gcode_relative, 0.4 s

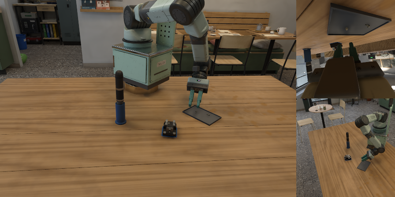R 74 376 57, 72 29 -63, -37 93 0, 24. Camera 868 743 508, -70 -56 -45, -63 77 3

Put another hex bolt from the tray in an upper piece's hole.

G91 G1 X-24.3 Y1.6 Z-20.1 A1.7 B-4.7 C-2.1 S24.1
